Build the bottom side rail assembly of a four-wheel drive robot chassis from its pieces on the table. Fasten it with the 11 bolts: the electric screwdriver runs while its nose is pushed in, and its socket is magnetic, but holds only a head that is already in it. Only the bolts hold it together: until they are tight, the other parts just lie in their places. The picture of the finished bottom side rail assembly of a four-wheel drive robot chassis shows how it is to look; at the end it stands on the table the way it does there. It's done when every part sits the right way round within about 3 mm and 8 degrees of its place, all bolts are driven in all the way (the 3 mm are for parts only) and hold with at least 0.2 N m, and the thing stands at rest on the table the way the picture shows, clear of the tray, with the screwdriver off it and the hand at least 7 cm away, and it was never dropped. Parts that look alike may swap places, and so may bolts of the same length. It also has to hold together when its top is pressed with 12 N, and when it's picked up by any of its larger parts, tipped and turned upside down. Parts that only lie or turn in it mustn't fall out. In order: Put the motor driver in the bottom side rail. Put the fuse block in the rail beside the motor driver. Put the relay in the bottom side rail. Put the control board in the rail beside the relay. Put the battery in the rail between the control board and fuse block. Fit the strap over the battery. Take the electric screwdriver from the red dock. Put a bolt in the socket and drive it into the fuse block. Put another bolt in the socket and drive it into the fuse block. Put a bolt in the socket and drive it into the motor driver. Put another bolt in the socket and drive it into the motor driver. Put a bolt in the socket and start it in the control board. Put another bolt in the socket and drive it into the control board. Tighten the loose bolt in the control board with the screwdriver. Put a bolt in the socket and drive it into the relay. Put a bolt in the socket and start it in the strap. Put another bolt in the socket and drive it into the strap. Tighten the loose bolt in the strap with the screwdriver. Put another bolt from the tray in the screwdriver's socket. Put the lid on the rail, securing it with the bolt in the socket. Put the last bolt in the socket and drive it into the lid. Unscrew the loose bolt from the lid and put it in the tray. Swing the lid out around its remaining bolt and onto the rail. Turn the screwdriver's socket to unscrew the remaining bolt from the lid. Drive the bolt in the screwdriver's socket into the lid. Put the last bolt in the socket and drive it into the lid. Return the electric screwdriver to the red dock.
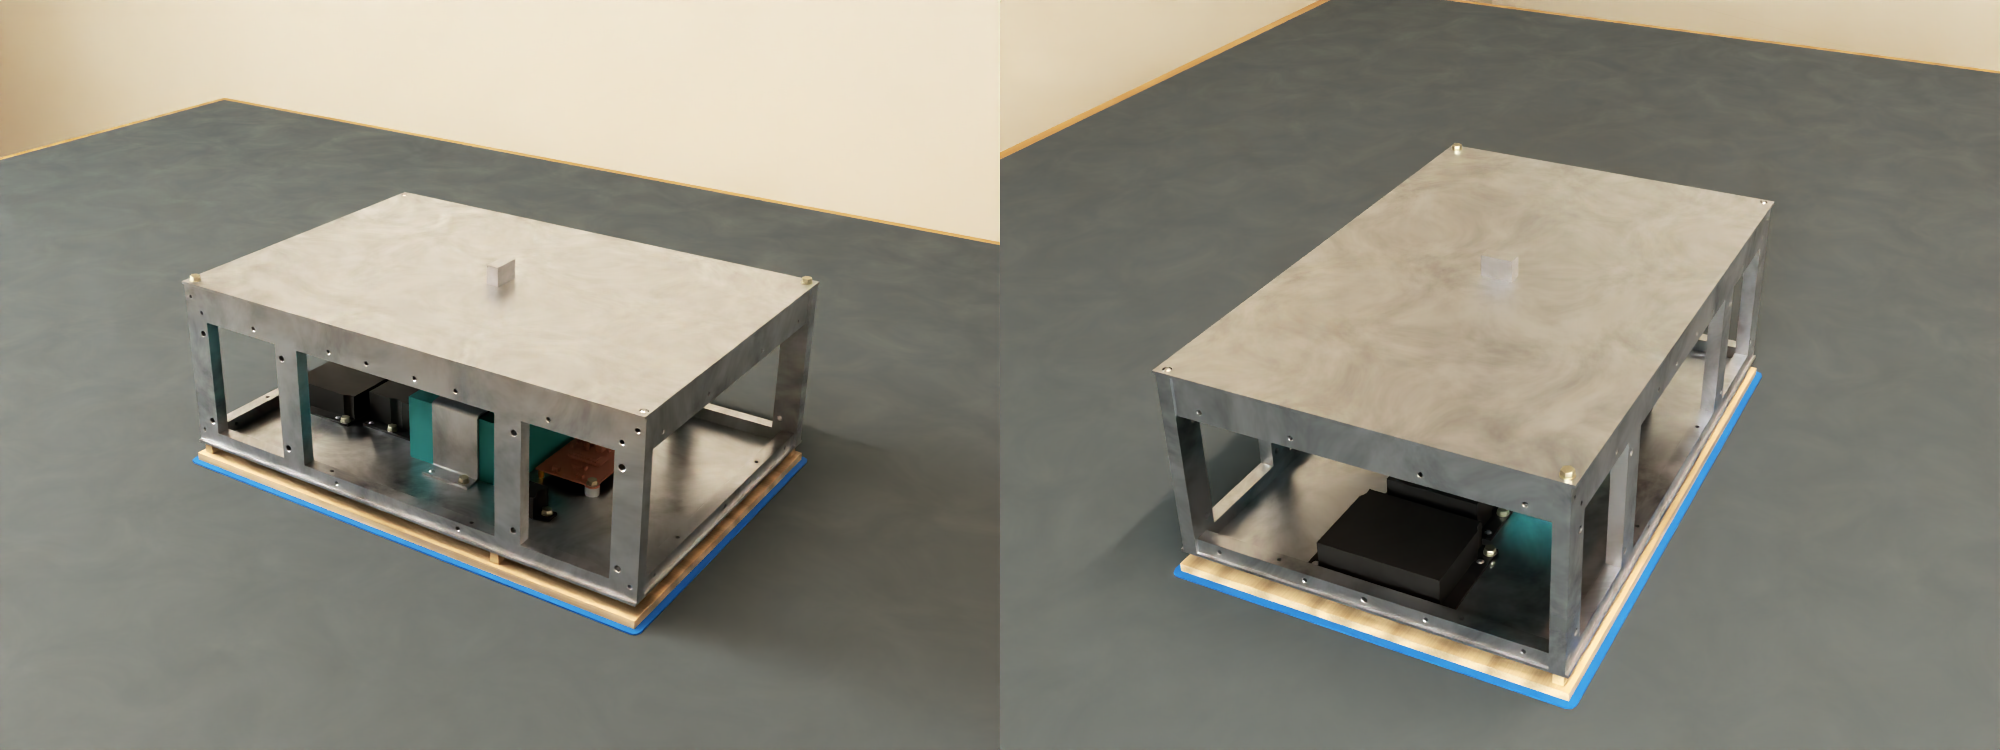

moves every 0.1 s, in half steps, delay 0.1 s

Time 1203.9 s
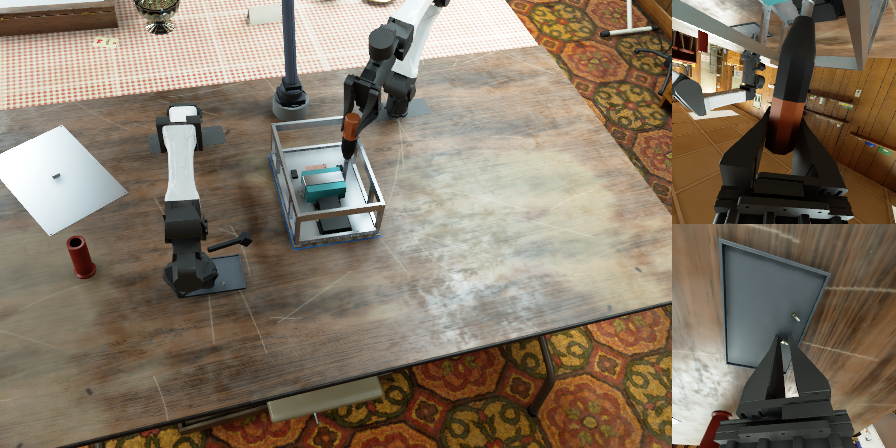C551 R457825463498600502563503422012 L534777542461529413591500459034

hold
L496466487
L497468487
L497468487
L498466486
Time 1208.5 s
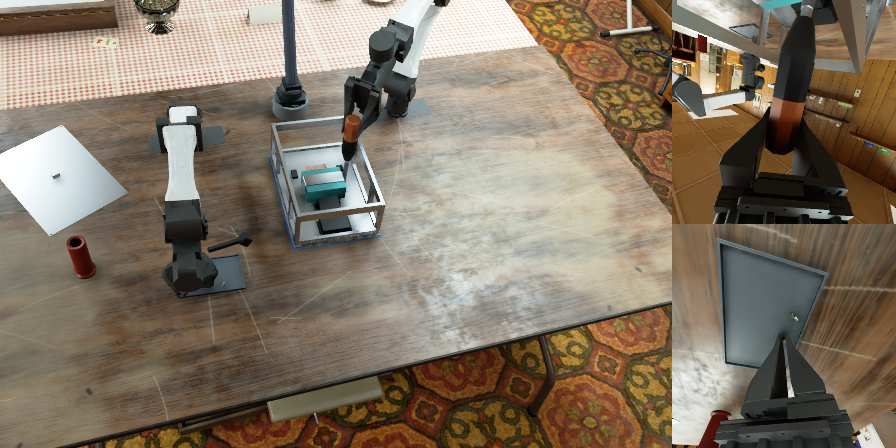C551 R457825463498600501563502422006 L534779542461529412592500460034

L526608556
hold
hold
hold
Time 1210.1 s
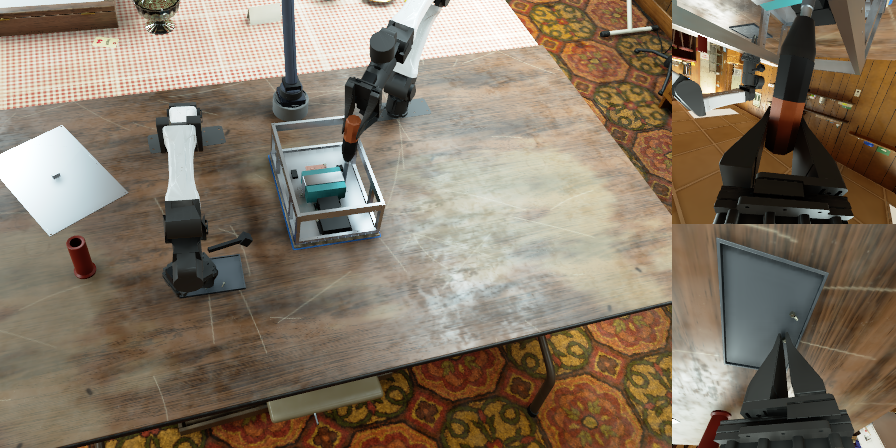C551 R457825463498600501563502422006 L535780542461528412591501460034

L526602556
L527602554
hold
hold
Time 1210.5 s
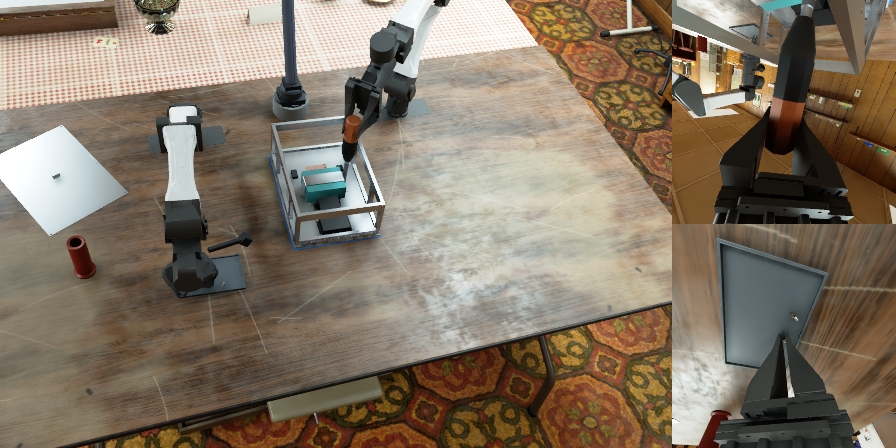C551 R457825463498600501563502422006 L535780542461529412591501460034

hold
L526604556
hold
hold
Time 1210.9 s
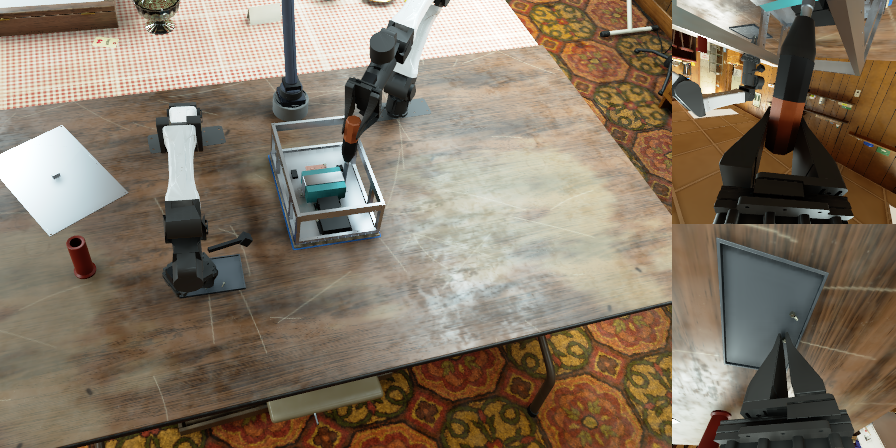C551 R457825463498600501563502422006 L535780542461529412591501460034

hold
L526604556
L526604556
hold
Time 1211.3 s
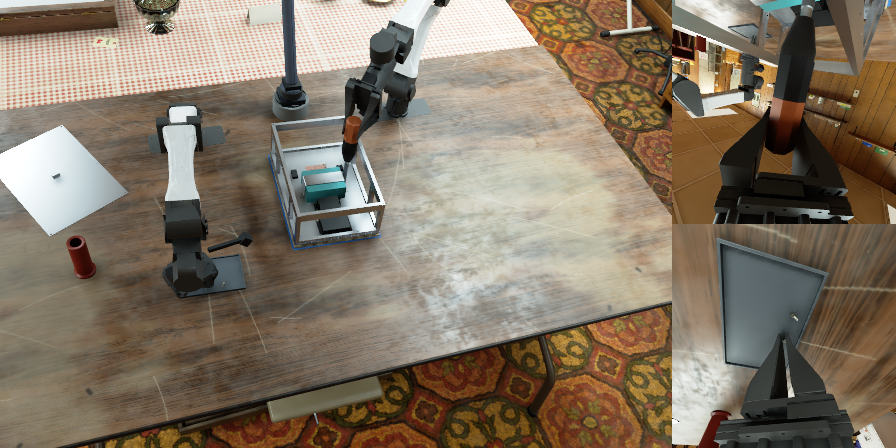C551 R457825463498600501563502422006 L535780542462529412592501460034

L526604556
hold
hold
hold
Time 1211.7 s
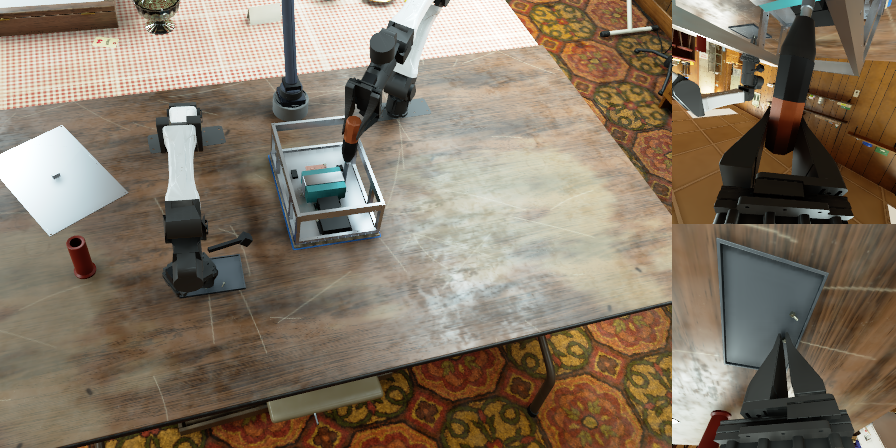C551 R457825463498600501563502422006 L535780542461529412592501460034

L524602555
hold
L526602556
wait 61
R500498500 L521590547539502480500
R500494500 L513560531527502487500
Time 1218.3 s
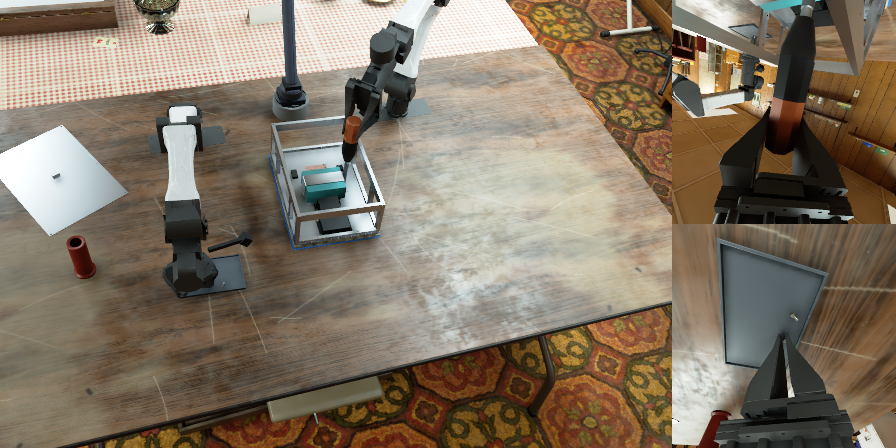C551 R457825463498600501563502422006 L535780542461529412592501460034

R501488498 L505530516515502492500
R501486498 L498510504506502496500
R501488498500504500500 L496488496497502501500
R499494502500512500500 L495470488488502505500
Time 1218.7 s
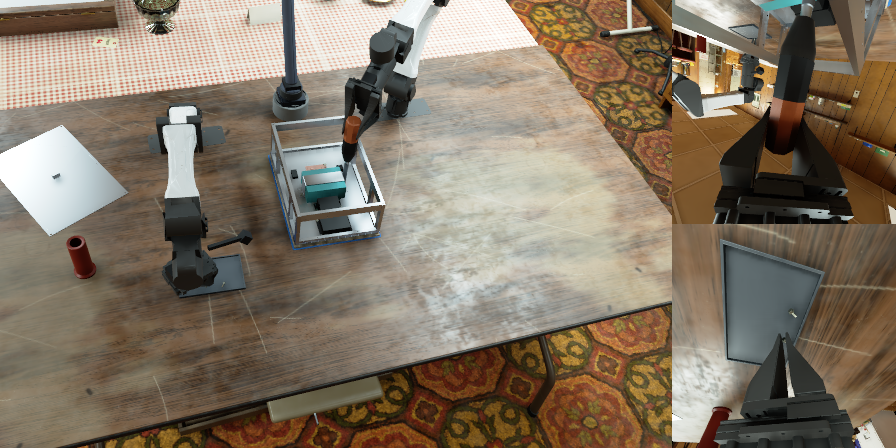C551 R457823462498600501563502422006 L535780542461529412592501460034

R498500504500520500500 L494462486486502506500
R496504507500530500500 L492462485
R494504508500536500500 L494476490491502504500
R493506510500534500500 L499506502502502501500
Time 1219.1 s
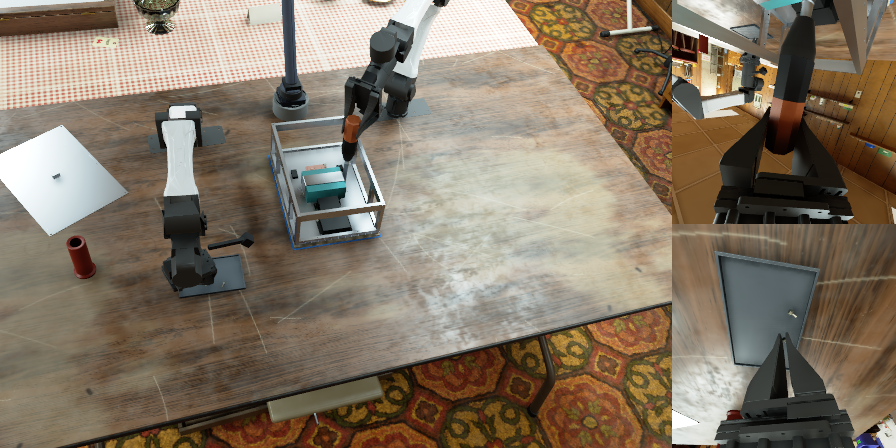C551 R457823463498600502551503414006 L534779542461530413591501459034

R495510509500526500500 L506534514513500496500
R499510506500516500500 L512562526525500490500
R501508503 L518588540535500484500
L522606554545502478500
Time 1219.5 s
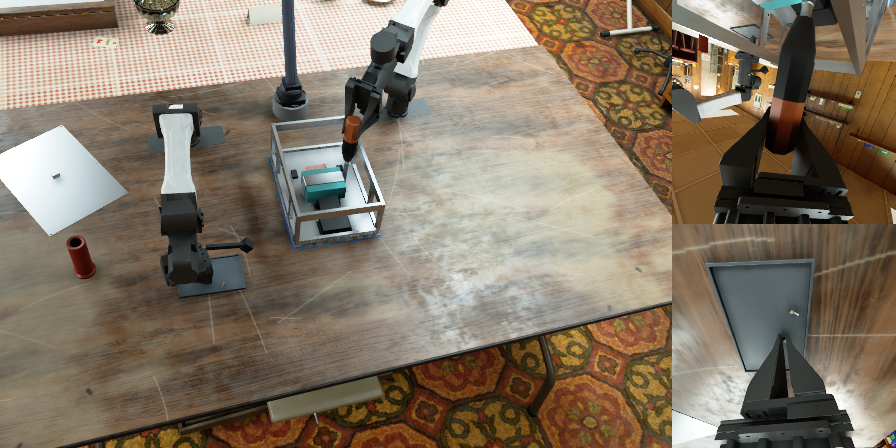C551 R456825465499600502537503407006 L535779542460529413591501459034

L528614561550502476500
L528612561
hold
hold
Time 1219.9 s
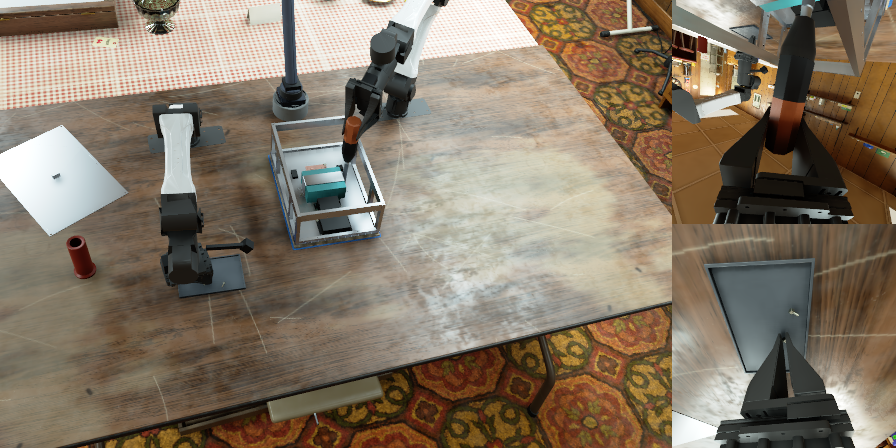C551 R456825465499600502537503407006 L535780542461529413591502459034

hold
hold
hold
hold
